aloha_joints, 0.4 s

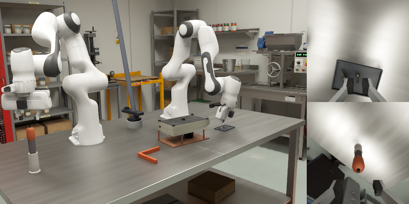R joints -2 -25 -61 145 -29 51 4, 258 -745 1006, 0 0 -100, 71 71 0, 55. L joints 13 15 -12 150 14 32 2, 430 360 808, -27 -7 -96, -25 97 0, 15. Camera 1541 -1150 1297, -75 64 -19, 65 76 -3
[0.228, 0.264, -0.215, 2.609, 0.242, 0.562, 0.041, 0.19, -0.034, -0.441, -1.058, 2.537, -0.501, 0.899, 0.065, 0.69]

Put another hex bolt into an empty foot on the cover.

[0.213, 0.326, -0.192, 2.594, 0.277, 0.519, 0.013, 0.19, -0.034, -0.441, -1.058, 2.537, -0.501, 0.899, 0.065, 0.69]
